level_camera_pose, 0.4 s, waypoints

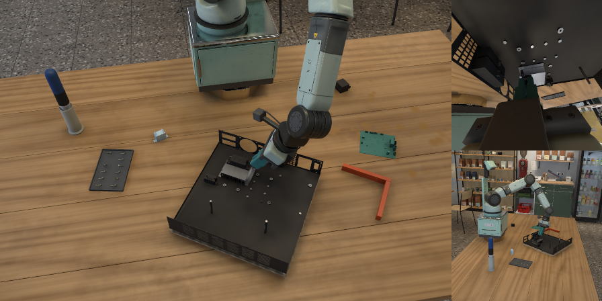R 66 811 644, -46 86 20, -40 0 -92, 6. Camera 892, -2 76 64, 100 2 0
R517703411454586520460500408006

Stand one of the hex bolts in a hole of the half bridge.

R516703411454587520460500409004
